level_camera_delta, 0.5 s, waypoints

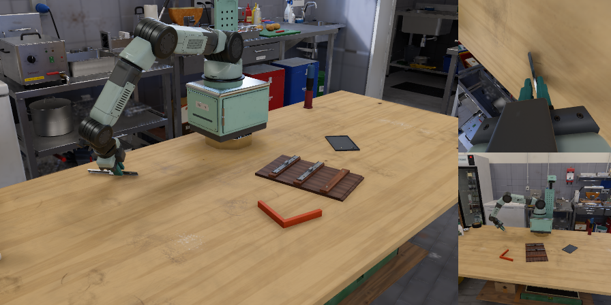R -367 620 1291, 8 82 57, -11 57 -81, 13. Camera 647, 0 40 92, 100 0 0

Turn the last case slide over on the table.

R501504504500500500497
